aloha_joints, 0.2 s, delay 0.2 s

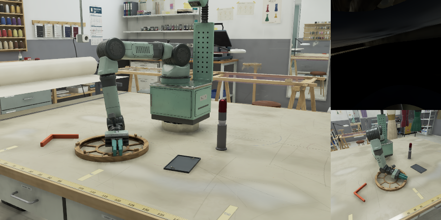R joints 21 79 10 104 121 70 -8, 540 31 38, 72 65 -23, -67 74 0, 11. Camera 1460 827 465, -83 -52 -22, -53 85 0
[0.374, 1.386, 0.166, 1.816, 2.112, 1.225, -0.139, 0.12]

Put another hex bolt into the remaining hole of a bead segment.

[0.327, 1.229, 0.150, 1.916, 2.059, 1.107, -0.073, 0.12]
